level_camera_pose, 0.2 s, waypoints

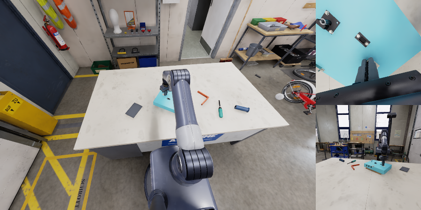R 75 761 682, 0 100 -1, -83 -1 -56, 5. Base. Head -6 54. Camera 842, 0 81 59, 100 0 0
R519690421500600499417499444005 B500500500 E500500

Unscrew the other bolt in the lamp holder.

R519691421500600500449500414000
